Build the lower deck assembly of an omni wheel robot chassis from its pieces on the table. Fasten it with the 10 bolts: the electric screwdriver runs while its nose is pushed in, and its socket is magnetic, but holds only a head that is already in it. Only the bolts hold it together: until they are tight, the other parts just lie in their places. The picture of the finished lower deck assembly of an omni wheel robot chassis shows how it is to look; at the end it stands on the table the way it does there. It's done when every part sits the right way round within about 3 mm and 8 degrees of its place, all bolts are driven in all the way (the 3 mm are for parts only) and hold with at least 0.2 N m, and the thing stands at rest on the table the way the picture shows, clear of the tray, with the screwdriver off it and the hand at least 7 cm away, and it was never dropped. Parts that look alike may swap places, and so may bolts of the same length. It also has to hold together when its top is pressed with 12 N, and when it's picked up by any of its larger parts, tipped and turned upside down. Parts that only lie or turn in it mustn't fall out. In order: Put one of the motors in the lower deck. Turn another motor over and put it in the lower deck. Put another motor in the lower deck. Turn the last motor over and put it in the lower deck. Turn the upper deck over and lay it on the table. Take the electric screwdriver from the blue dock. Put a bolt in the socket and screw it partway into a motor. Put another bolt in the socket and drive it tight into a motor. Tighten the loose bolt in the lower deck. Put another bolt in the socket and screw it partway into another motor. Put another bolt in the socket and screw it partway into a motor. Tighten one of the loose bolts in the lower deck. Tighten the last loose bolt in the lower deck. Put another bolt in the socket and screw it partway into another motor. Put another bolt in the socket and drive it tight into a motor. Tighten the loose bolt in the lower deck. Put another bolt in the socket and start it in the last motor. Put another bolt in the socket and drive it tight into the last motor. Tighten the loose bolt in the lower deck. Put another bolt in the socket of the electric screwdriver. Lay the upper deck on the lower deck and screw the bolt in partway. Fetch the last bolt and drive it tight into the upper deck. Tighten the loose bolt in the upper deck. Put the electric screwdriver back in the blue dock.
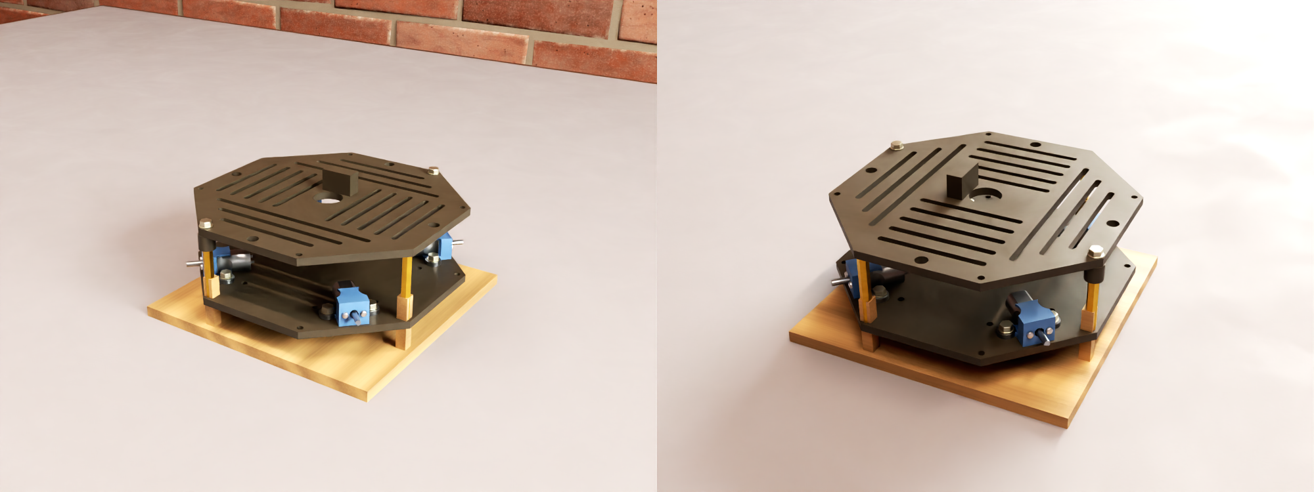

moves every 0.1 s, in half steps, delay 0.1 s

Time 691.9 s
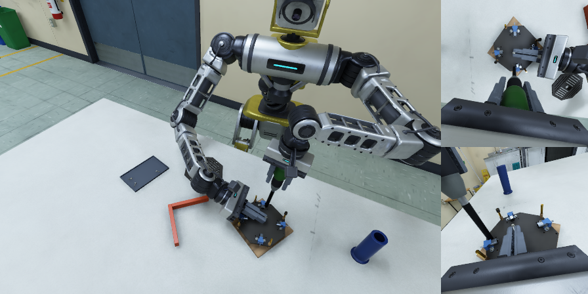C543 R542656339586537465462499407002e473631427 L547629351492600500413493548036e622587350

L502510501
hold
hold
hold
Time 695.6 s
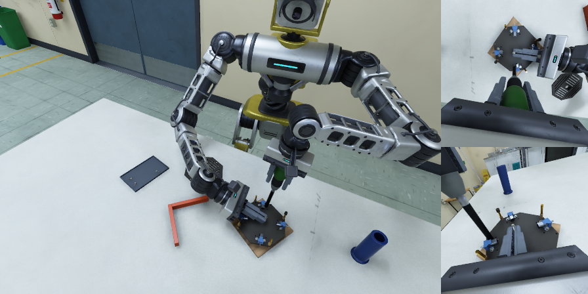C543 R542656339586537465462499407002e473630427 L547628351492600500413493548036e622588350

L503490499
L501480498
L502468497502500501500
L503464490503500507500
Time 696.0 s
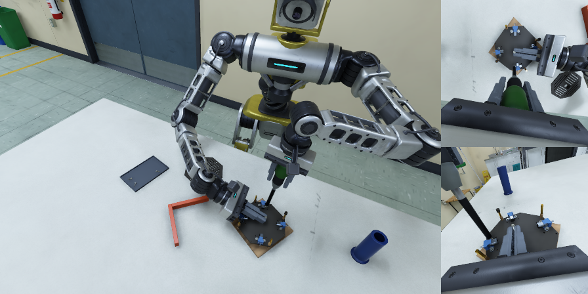C543 R542656339586536465462499407002e474631427 L547626351492600501413493548036e622587350

R499514502 L510466476504500512500
R499510502 L513474459507500516500
L511488443509500517500
R500508500 L508500440509500517500
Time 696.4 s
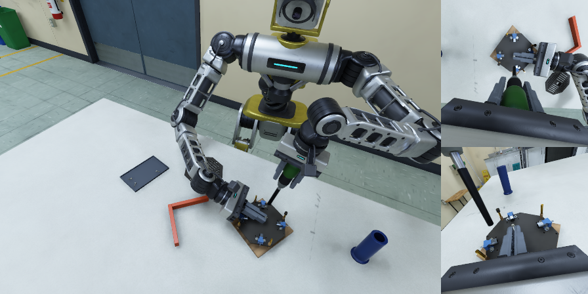C543 R542656339586537465462499407002e473631427 L550619344483598505414482548036e627586351

L506506452504500512500
L503506472502500508500
hold
hold
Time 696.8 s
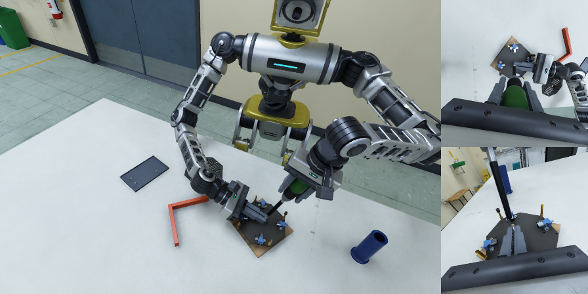C543 R542656339586537465462500407002e473630427 L551620336475596509416473547036e631588352

L500498500
hold
Re492500498
hold
hold
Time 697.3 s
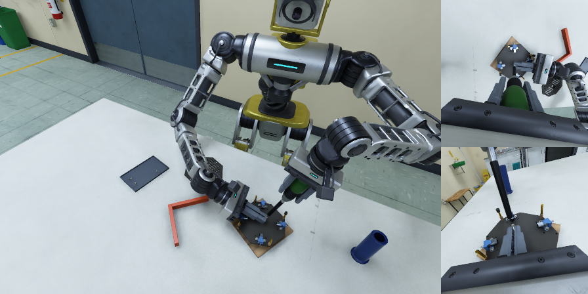C543 R542656339586537465462500407002e472630427 L551620336475596508416474547036e631588351

hold
hold
hold
hold
L501500498
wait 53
L498502499
L496510500
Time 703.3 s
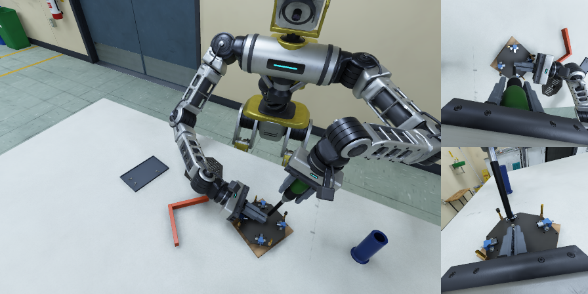C543 R542656339586537465462500407002e472630426 L551620336475596508416474547036e631588351

L495514501
L497512501
R499506502 L497510501
L498508499
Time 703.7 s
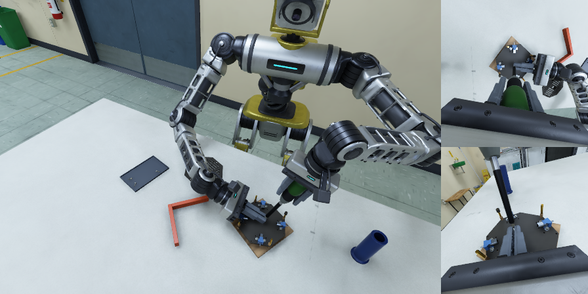C543 R542656339586537465462500407002e472630426 L550623336475596508416474547036e630589352

L498506499
L499506502
L497508501
L497510501
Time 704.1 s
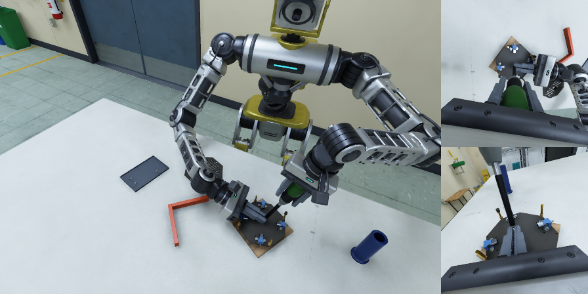C543 R542656339586538465462500407002e472630427 L550624336475596508416474547036e630590352

L497512501
L496514502
L496514502
hold
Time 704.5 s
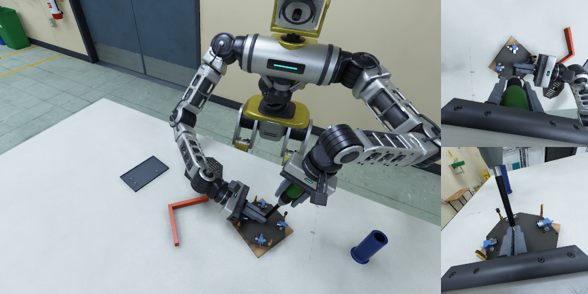C543 R542656339586538465462499408003e472630427 L549625336475596508416474547036e630590352

L497506501
L500500500
L500496500
hold
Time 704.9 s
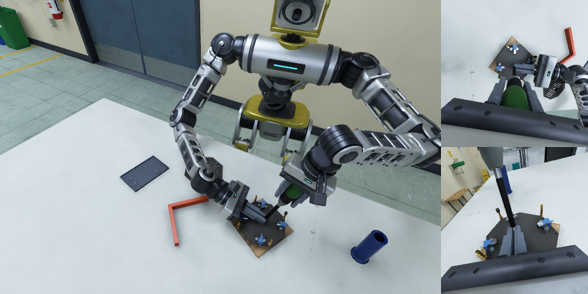C543 R542656339586537464462499408003e472630427 L549625336475596508416474547036e630590352

hold
hold
hold
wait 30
R500508500502500501515
